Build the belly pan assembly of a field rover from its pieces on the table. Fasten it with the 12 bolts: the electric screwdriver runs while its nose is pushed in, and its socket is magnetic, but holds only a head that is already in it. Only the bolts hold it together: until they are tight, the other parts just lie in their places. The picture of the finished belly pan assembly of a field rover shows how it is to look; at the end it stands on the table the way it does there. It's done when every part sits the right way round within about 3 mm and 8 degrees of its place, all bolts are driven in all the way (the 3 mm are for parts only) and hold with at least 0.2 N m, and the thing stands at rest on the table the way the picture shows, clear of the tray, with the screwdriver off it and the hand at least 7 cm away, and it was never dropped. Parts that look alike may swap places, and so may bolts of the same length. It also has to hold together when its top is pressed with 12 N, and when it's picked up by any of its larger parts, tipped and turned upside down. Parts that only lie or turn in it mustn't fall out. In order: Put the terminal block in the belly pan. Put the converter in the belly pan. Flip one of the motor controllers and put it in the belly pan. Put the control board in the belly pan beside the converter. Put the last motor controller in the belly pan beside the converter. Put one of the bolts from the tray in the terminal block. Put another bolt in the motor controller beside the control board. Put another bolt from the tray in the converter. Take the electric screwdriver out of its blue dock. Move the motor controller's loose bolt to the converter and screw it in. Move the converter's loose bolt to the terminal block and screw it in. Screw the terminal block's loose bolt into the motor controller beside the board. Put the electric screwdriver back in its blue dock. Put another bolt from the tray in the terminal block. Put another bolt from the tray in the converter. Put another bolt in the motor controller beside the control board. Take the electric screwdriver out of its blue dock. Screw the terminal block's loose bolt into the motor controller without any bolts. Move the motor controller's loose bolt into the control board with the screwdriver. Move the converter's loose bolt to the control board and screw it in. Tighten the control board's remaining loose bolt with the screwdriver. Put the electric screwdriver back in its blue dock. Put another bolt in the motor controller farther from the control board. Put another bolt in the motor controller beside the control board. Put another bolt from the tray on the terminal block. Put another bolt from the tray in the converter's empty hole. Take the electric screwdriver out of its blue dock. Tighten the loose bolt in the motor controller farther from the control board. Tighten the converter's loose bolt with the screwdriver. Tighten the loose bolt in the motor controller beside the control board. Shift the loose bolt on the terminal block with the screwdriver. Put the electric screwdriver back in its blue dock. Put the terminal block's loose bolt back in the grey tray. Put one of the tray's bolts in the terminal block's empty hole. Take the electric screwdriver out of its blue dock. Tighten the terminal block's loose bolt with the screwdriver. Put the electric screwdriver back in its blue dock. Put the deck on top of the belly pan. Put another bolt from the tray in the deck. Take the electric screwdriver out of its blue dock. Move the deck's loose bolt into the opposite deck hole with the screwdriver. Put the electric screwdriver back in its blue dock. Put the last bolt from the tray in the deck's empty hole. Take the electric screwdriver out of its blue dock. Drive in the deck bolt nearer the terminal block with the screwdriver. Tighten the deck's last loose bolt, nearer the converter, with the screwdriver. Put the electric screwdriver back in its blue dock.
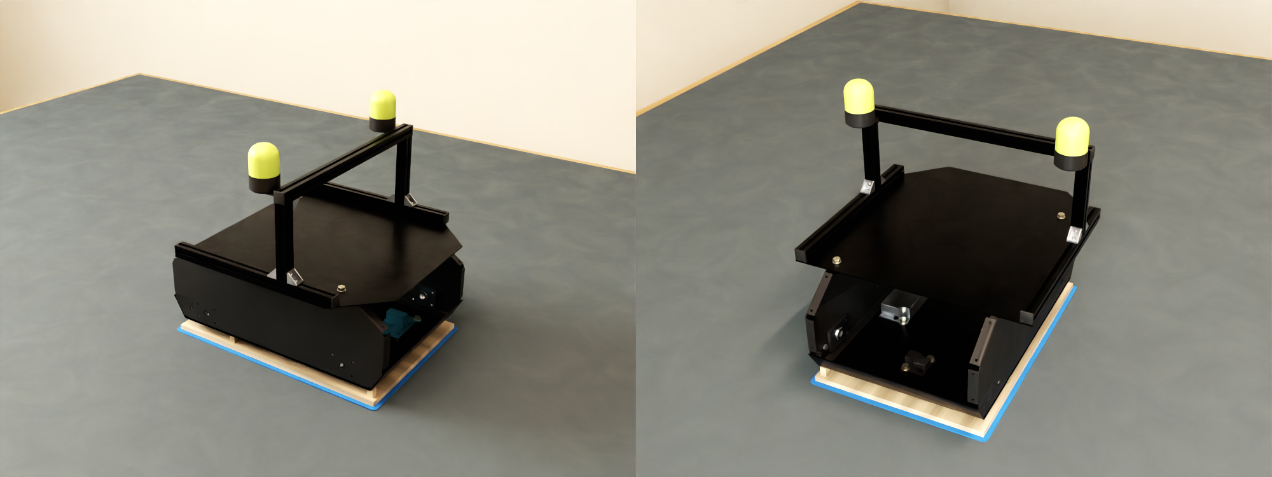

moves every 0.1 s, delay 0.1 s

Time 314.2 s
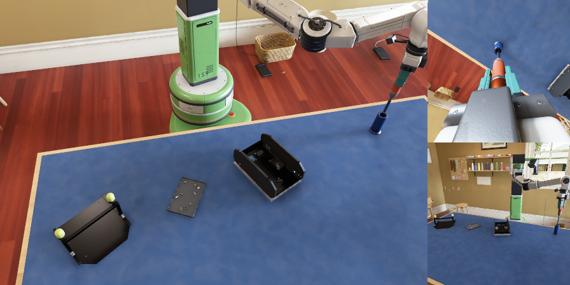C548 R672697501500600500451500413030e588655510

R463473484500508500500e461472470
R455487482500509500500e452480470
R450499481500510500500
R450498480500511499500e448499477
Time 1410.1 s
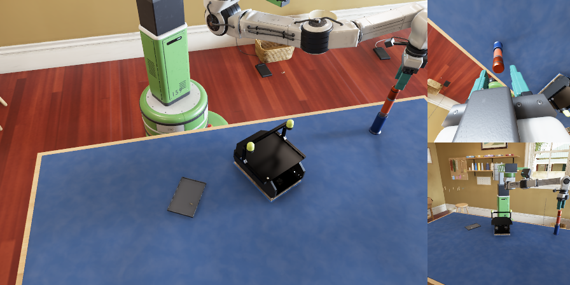C548 R672700501500600501468500405050e587652502

hold
hold
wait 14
R500500500
R500509500
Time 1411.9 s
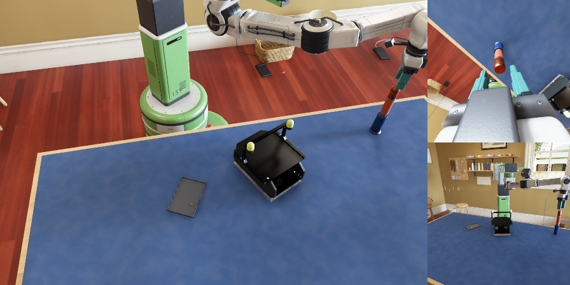C548 R672700500500600500467500406050e587652502

R499520500
R499529499
R499532500
R499534500
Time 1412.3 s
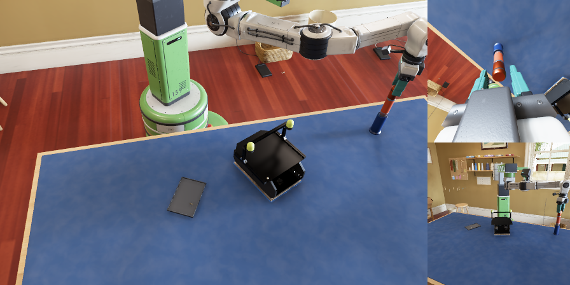C548 R672711500500600500467500406050e586659500

R498533500e498515496
R499527500
R499519499
R500510500500500500500
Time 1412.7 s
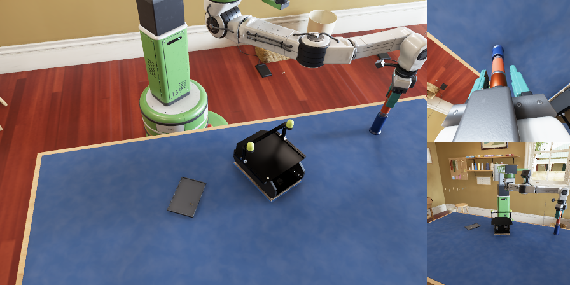C548 R672722500500600500467500406050e586664499

hold
hold
R499500500
hold
